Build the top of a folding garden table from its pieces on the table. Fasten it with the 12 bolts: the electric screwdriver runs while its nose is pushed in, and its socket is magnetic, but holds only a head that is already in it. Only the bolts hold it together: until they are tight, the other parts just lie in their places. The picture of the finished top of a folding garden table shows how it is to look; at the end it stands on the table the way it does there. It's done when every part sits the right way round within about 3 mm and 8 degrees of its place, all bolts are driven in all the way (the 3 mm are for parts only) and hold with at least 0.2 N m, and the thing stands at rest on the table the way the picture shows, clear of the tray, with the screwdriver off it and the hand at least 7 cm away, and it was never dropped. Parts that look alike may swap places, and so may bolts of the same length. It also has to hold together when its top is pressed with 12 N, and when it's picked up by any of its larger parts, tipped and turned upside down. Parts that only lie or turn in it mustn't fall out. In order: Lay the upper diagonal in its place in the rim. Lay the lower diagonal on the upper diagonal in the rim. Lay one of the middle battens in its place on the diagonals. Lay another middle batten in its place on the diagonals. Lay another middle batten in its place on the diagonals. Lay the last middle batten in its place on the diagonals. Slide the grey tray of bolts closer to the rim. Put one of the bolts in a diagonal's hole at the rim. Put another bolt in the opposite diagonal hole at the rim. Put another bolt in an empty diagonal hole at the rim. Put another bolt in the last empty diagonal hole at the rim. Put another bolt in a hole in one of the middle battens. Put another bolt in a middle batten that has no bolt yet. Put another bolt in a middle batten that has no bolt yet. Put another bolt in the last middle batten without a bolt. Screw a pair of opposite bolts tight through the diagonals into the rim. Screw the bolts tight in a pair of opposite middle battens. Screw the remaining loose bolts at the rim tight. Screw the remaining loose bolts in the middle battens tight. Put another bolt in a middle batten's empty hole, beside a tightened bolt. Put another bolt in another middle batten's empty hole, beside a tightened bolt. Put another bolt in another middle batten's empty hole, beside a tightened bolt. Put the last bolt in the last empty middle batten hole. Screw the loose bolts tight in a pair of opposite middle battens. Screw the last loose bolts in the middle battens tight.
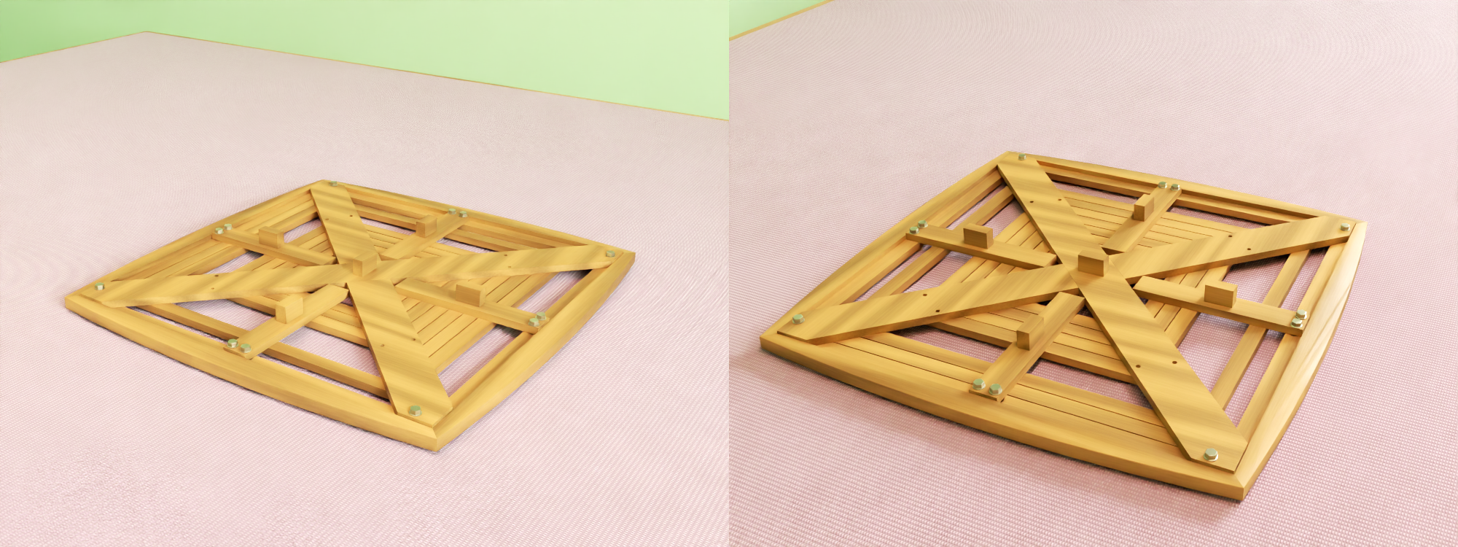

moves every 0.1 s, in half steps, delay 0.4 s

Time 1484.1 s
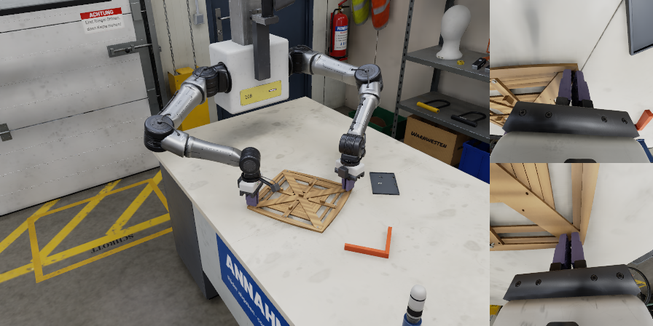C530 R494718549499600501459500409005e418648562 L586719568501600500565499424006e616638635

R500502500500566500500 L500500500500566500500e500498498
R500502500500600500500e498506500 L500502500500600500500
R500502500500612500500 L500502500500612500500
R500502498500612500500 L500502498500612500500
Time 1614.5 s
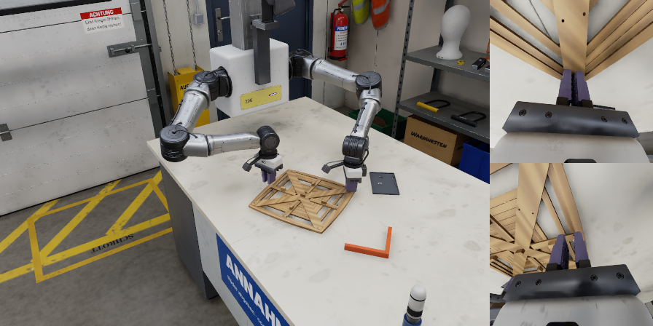C530 R513709575500600502417499556013e433656558 L587719564499600501528499596006e616646636

R506516510498466500500 L500500500500530500514
R502524504500482500500 L500500502500506500511
R502528500
R500524502e502506500
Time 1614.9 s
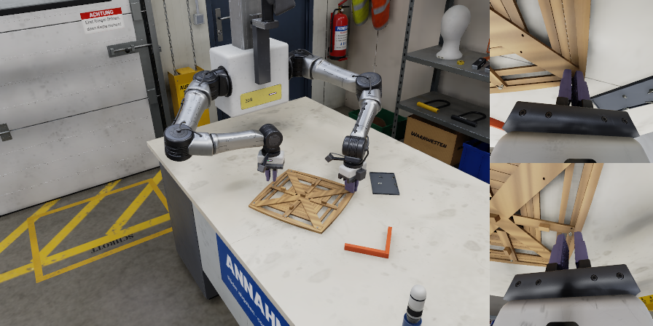C530 R515709578500600502401499514013e436655557 L587719564500600502586499552006e616646636

R500516502 L500498500500496500500
R500506498 L500498500500462500500
L500498498500418500500e498494498
R500502500 L500500500500394500500
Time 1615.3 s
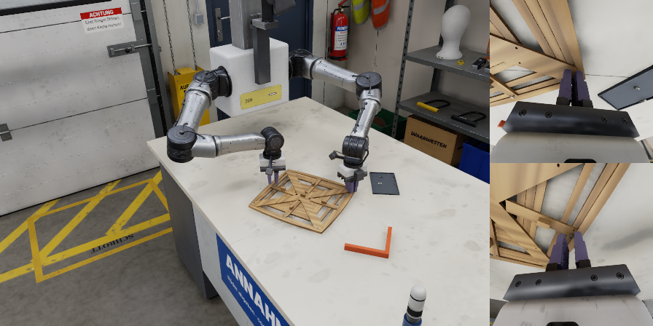C530 R515715579499600501400499498013e438658557 L587719564501600502592499540013e617646636

L498500500500388500500
L500502502500388500500e500496498
L500500500500388500500
L500498498500388500500
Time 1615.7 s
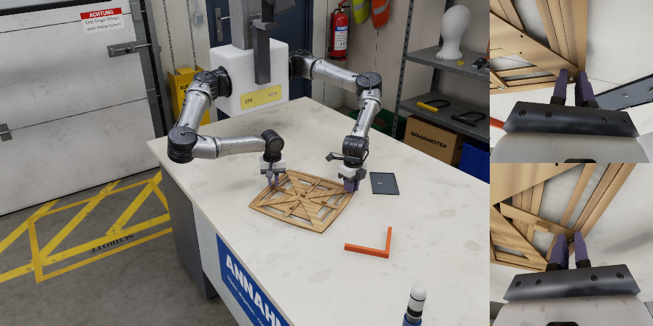C530 R515716579499600501400499498013e438658557 L587719564500600502575499566017e617646636

L500498500500386500500e498494498
L500502500500386500500
L500502500500388500500
L500502500500388500500e498496498
